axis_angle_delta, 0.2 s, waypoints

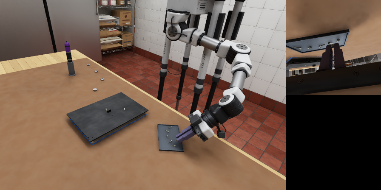R 644 396 35, 56 -43 -71, 61 79 0, 6. Base. Camera 1101 641 529, -59 -61 -52, -74 67 6

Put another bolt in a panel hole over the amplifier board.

position: -0.1 -0.3 0.5; rotation: 0.58 0.75 -0.32 0.8; gripper: 0.3
base: 0.0 0.0 0.0
